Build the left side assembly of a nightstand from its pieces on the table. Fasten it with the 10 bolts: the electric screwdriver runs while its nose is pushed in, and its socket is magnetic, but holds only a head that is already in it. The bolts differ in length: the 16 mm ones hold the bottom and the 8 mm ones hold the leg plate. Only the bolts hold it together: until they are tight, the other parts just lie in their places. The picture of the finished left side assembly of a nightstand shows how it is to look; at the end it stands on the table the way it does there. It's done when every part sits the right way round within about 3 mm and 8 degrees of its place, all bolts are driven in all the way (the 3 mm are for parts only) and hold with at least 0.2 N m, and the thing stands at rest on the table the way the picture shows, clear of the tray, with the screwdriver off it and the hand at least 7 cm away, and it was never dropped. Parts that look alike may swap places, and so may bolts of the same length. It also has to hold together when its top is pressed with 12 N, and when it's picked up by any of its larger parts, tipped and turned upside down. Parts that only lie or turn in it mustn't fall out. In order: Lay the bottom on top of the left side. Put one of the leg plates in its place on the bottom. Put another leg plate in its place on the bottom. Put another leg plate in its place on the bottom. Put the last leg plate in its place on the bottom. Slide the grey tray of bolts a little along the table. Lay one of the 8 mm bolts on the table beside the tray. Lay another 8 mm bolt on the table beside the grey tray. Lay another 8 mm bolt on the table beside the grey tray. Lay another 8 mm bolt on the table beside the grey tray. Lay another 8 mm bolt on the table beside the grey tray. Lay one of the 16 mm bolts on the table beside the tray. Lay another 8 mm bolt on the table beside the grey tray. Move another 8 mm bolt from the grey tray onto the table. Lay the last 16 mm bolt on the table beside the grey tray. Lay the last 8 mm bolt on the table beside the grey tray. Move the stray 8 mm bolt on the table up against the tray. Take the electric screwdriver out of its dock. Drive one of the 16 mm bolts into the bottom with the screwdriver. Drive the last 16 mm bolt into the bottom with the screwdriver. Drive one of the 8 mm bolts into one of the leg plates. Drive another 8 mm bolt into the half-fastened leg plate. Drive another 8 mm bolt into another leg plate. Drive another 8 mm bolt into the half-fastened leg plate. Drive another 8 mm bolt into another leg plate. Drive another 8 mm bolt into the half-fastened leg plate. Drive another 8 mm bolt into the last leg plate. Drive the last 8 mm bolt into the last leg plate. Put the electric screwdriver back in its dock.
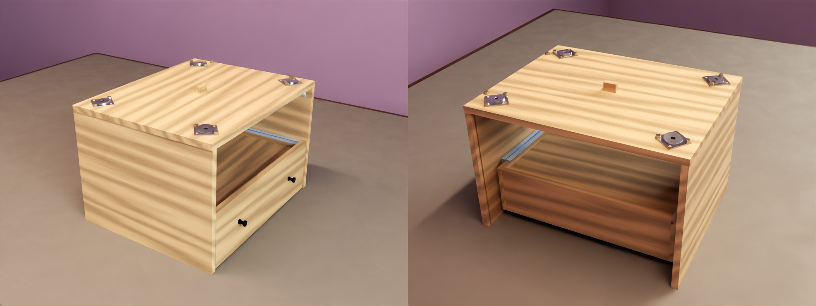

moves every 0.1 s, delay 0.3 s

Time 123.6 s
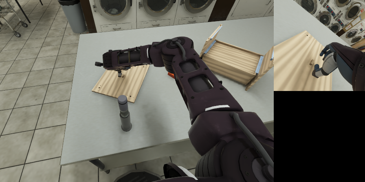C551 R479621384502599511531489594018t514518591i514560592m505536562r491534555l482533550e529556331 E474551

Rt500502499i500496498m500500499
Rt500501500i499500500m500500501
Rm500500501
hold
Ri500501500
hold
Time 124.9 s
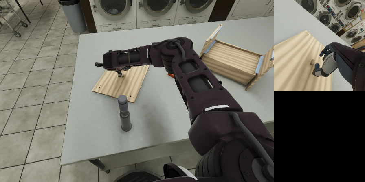C551 R479623384502599511531489594016t514519591i514559592m505536563r491534555l482533550e529556331 E474551

R499506499
R498503499
hold
hold
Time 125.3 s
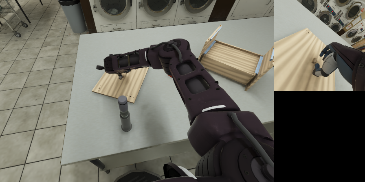C551 R479627384502599511531489594016t514519591i514559592m505536563r491534555l482533550e528558331 E474551

hold
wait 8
R500502501
R499506503500500499500
R499508503
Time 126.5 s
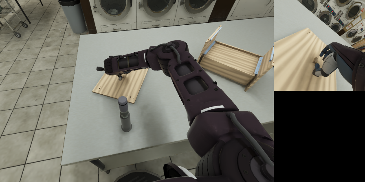C551 R478628384502599511531489594016t514519591i514559592m505536563r491534555l482533550e527558331 E474551

R499507502
R499507501
R499507500
hold
